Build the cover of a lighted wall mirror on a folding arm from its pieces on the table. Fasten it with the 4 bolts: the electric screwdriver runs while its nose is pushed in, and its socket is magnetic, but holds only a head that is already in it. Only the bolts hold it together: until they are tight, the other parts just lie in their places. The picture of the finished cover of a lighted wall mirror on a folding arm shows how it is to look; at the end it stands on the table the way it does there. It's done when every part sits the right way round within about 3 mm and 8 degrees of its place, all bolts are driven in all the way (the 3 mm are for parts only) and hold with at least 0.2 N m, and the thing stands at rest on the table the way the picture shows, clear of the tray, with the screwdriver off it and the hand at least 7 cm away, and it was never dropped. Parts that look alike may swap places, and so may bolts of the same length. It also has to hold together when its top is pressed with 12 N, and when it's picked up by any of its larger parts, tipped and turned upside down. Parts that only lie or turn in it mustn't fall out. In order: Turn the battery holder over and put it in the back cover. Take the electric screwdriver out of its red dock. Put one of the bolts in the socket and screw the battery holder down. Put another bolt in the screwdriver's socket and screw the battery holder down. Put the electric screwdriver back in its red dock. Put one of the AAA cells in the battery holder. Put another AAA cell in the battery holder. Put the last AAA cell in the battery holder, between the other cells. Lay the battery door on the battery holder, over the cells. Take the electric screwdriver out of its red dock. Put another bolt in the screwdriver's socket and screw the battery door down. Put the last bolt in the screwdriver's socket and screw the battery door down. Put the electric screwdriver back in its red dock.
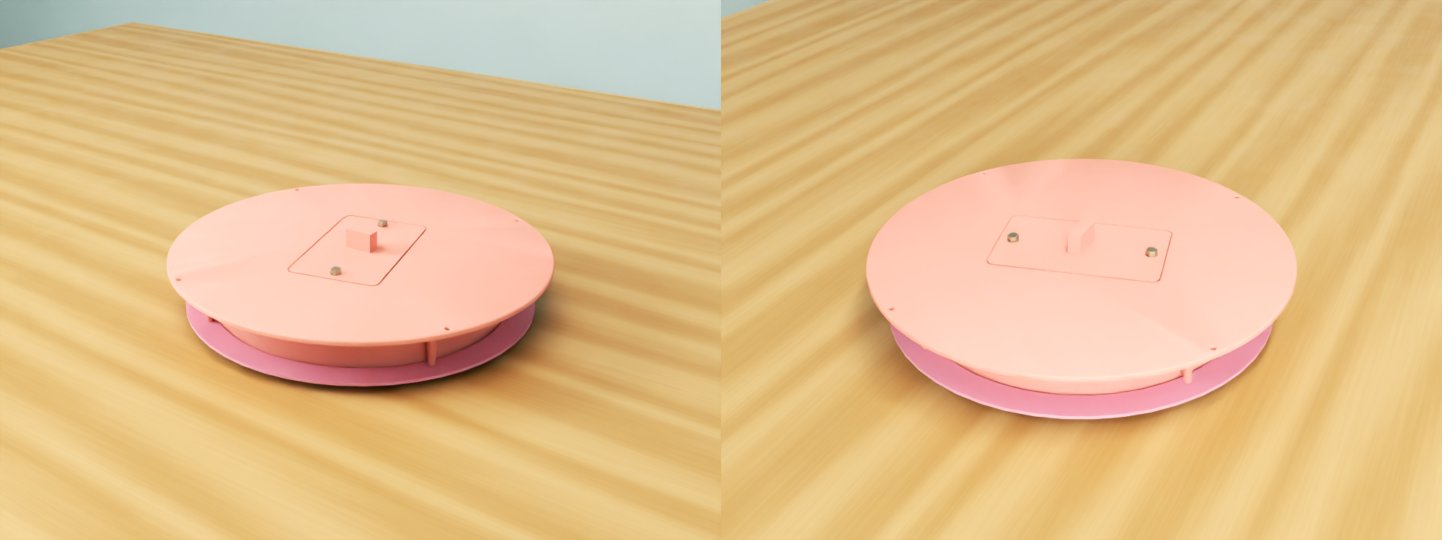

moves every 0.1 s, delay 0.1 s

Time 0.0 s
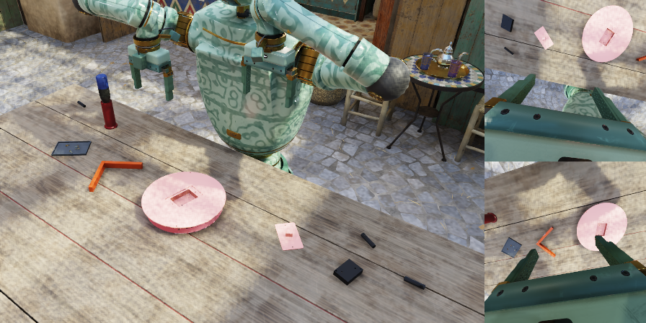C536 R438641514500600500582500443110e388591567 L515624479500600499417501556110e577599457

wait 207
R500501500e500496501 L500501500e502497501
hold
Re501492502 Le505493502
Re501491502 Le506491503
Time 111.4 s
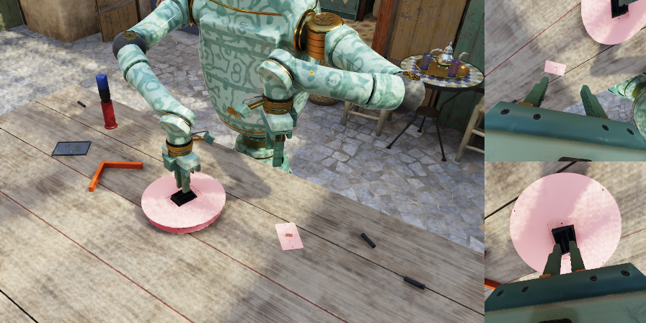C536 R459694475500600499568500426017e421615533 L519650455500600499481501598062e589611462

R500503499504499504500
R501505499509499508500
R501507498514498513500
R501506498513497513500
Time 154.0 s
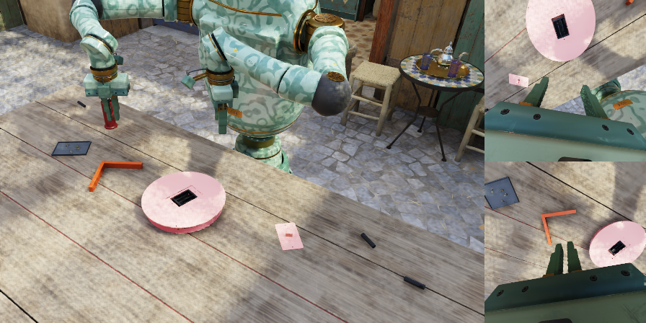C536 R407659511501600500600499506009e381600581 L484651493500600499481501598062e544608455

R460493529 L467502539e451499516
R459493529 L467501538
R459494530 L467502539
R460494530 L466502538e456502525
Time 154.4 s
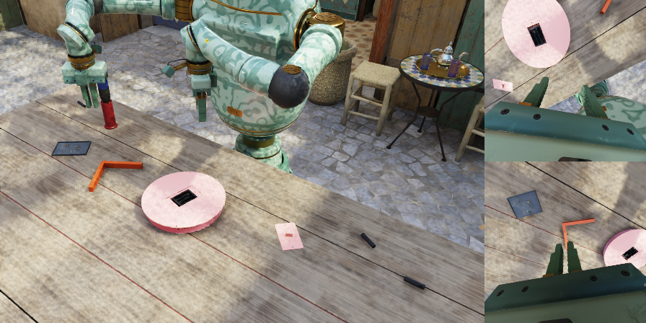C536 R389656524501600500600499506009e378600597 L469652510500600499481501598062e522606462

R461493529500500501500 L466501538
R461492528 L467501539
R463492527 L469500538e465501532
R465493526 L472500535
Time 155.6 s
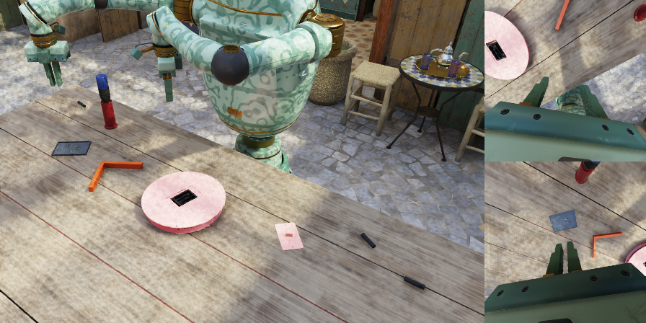C536 R358651545500600500600500506009e379601615 L444654539499600499481500598062e493606485

B500499500
B500496500
B500489500
B500482500
B500476500
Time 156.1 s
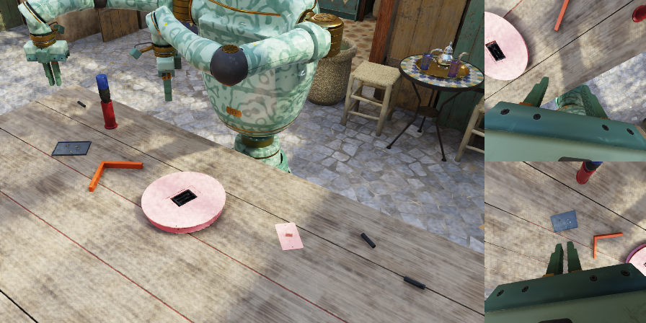C536 R357650546500600500600500506009e377601616 L443654540499600500481500598062e491606487

B500470501
B500464501
B500459500
B500455500
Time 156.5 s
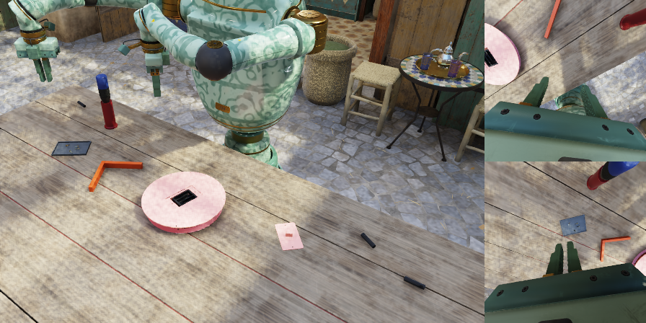C536 R344650555500600500600500506009e363601626 L431654548499600500481500598062e477606496

B500452501
B501451501
B501449500
B500449500
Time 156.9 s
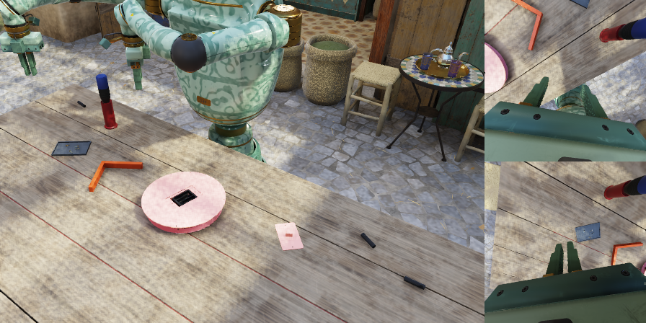C536 R329651565500600500600500506009e350601635 L416654559499600499481500598062e464606505

B500450501
B500452501
B500454500
B500458500
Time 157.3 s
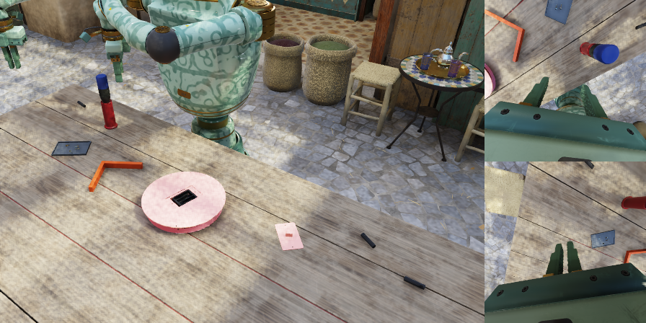C536 R311651577500600500600500506009e332601647 L398654571499600499481500598062e446606518

B500463500
B500468500
B500474501
B500480500
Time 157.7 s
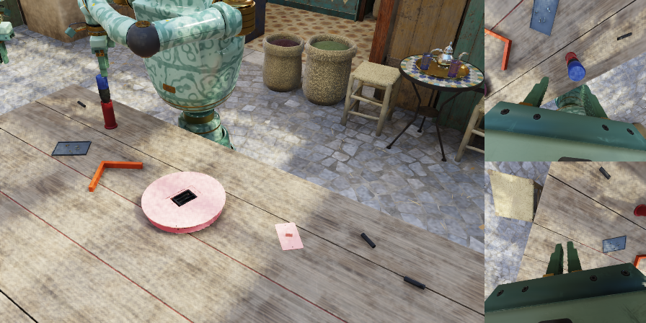C536 R298651587500600500600500506009e319601656 L384654581499600499481500598062e433606527

B500487500
B500494500
hold
hold
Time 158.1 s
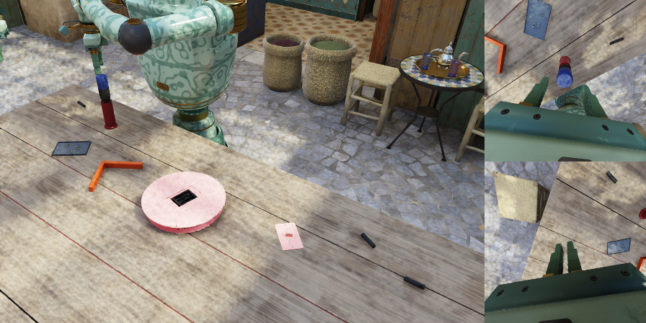C536 R293651590500600500600500506009e314601660 L379654584499600499481500598062e428606531

hold
hold
hold
hold
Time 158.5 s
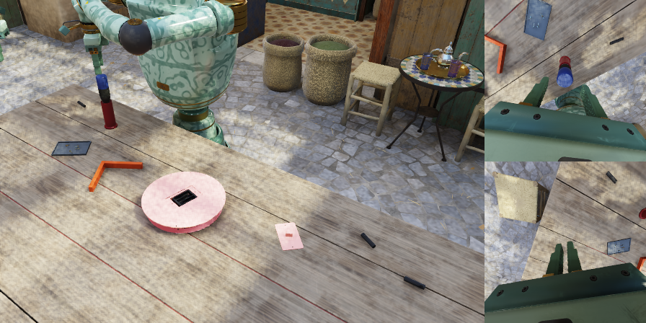C536 R293651590500600500600500506009e314601660 L379654584499600499481500598062e428606530

hold
hold
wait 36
L501501500
L500507500
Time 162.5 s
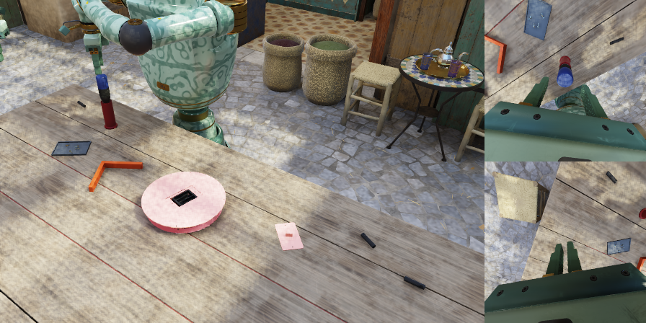C536 R293651590500600500600500506009e314601660 L379654584499600499481500598062e428606530

L500514499
L500524499
L500532500
L501535500e503530502
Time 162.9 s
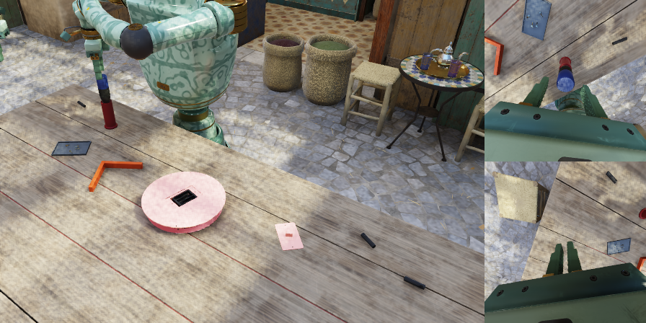C536 R293651590500600500600500506009e314601660 L379660583499600499481500598062e428610530

L501533500
L501526500
L501517501
hold
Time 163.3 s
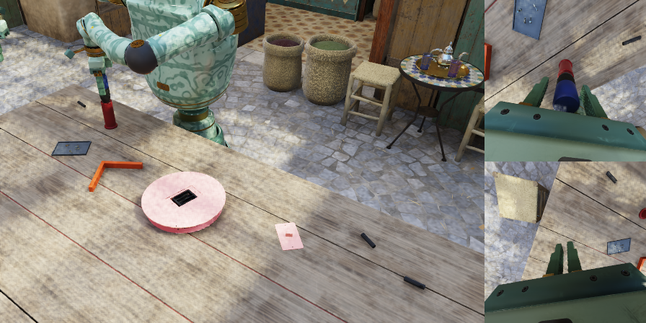C536 R293651590500600500600500506009e314601660 L379674583499600499481500598062e429621531

hold
L500500500500500500460
L500500500500500500460
L501500500500500500460
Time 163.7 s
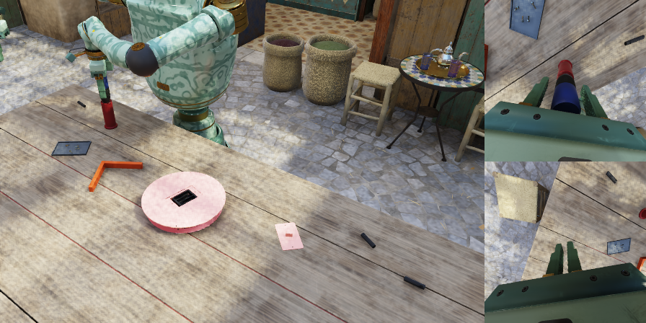C536 R293651590500600500600500506009e314601660 L379676584499600500481500598052e430623532

L501499499500500500490
L501499499500500500490
L501499500500500500490
hold
L501499500499500500500
hold
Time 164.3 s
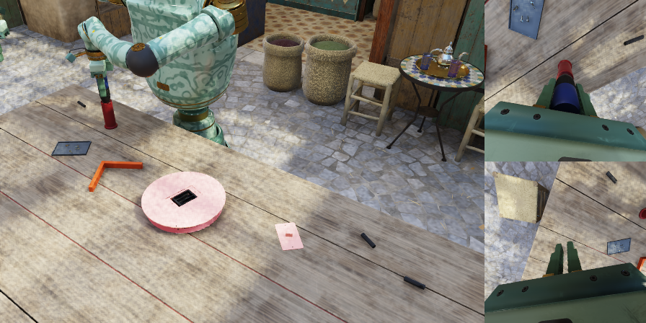C536 R293651590500600500600500506009e314601660 L379676584499600500481500598037e430623531

hold
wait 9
L501494499
L501488500
L500476501
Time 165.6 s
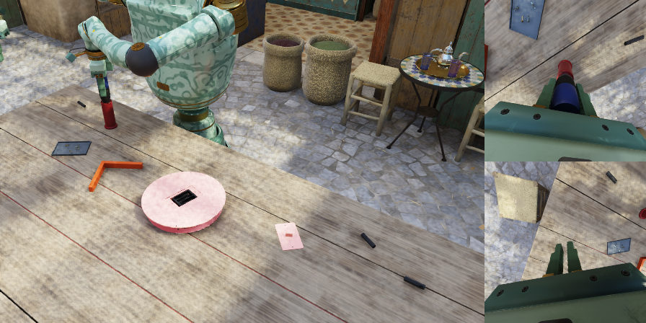C536 R293651590500600500600500506009e314601660 L379675583499600499481501598037e430621531

L499466502e496477499
L500460501
L501460500
L501460500
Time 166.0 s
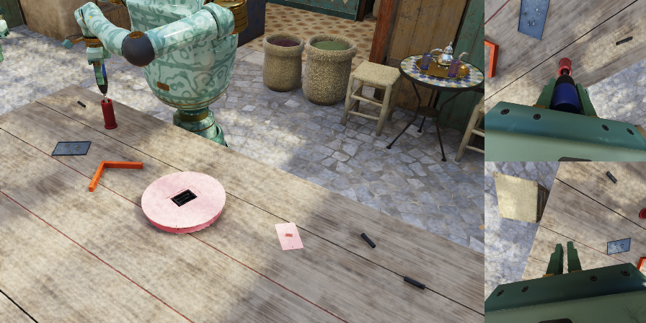C536 R293651590500600500600500506009e314601660 L379663584499600499481501598037e428613531

L501461501e499473500
L501469501
L500479501
L500489500
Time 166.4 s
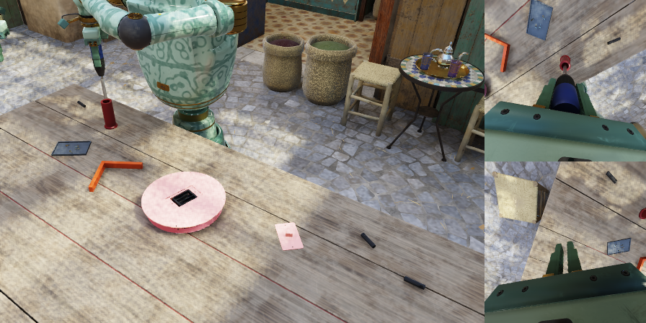C536 R293651590500600500600500506009e314602660 L379646584499600499481501598037e428599531

hold
L500498500
hold
hold
hold
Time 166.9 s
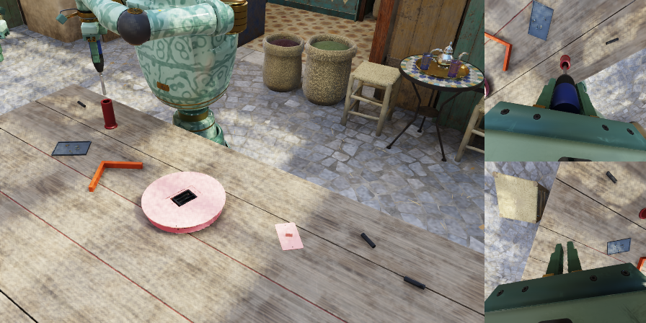C536 R293651590500600500600500506009e314602660 L379645584499600499481501598037e428599531

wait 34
B500501500
B500507500
B500517500
B500528500
B500538500
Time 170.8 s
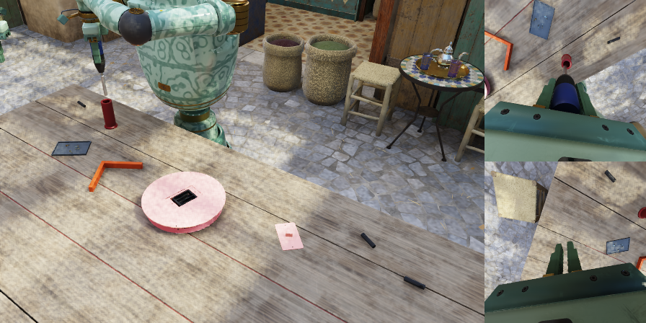C536 R295651588500600500600500506009e317602658 L381645582499600499481501598037e431599529

B500547500
B501555500
B501561500
B500564500
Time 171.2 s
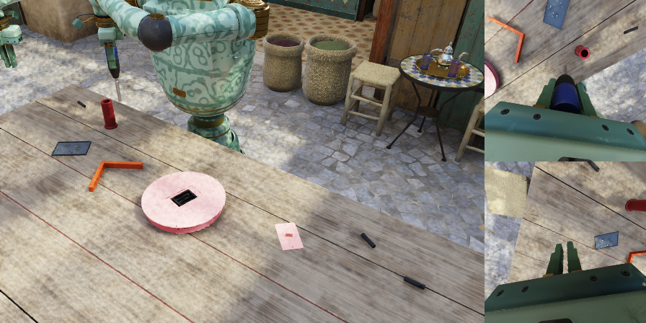C536 R311651577500600500600500506009e333602646 L398645571499600499481501598037e447599517

B500566500
B501567500
B501565500
B500561500
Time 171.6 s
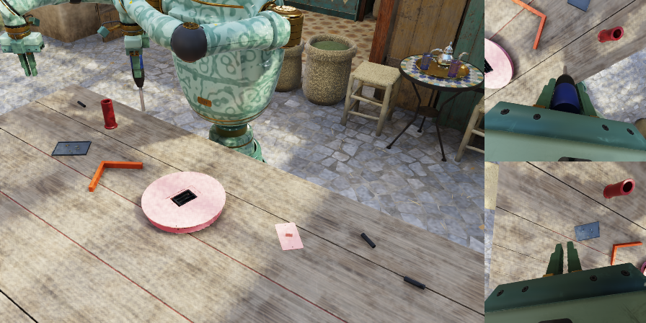C536 R335651560500600500600500506009e356602630 L421645554499600499481501598037e470599501

B500556500
B500549500
B500540500
B500531500
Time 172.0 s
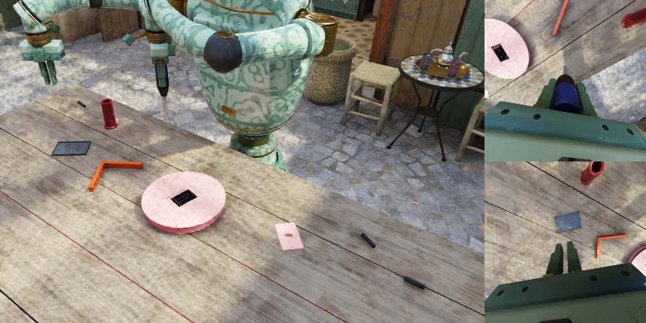C536 R355650546500600500600500506009e376602616 L442645540499600499481500598037e490599487

B500520500
hold
hold
L499499502
